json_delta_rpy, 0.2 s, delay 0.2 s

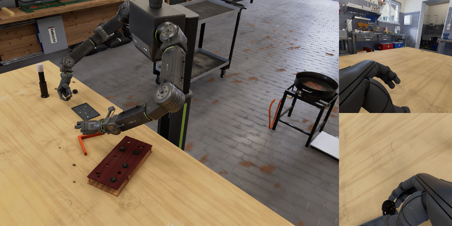R 463 -206 827, -17 87 -47, 73 -21 -65, 21, tips 13 19 105, 20 54 106, 5 52 105, -8 35 50, -18 34 46. L 474 136 872, 3 -76 -65, -97 15 -21, 42, tips 12 -12 104, 20 -67 106, 5 -67 105, -8 -34 55, -17 -33 50. Base. Camera 783 1307 1787, -45 -68 -57, -86 50 8

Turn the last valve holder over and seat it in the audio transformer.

{"right": {"position": {"x": 8.1, "y": 30.6, "z": 3.4}, "rotation": {"roll": 7.1, "pitch": 2.9, "yaw": -2.0}, "grip": 0.08, "middle": {"middle_x": 0.0, "middle_y": 0.7, "middle_z": 1.3}}, "left": {"position": {"x": 7.6, "y": -18.0, "z": -4.1}, "rotation": {"roll": -5.6, "pitch": -0.2, "yaw": -0.1}}}
